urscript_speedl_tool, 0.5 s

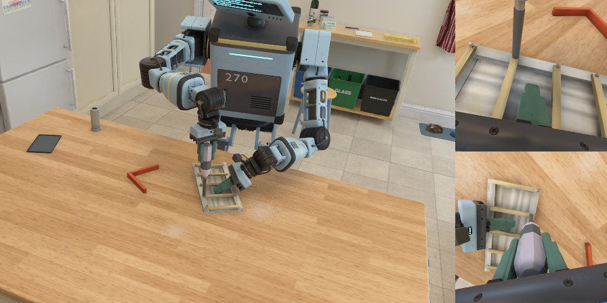R -12 724 1257, 0 100 0, -81 0 -58, 33. L 36 886 1301, -78 61 -17, -21 0 98, 0. Base. Camera 1665, 4 48 87, 100 -8 0

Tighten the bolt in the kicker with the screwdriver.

speedl(in_tool([0.000, 0.000, 0.000, 0.00, 0.00, 0.00]), a=5) # right
rq_move(254) # right
speedl(in_tool([0.000, 0.000, 0.000, 0.00, 0.00, 0.00]), a=5) # left
rq_move(255) # left
set_base([0.000, 0.000, 0.000])
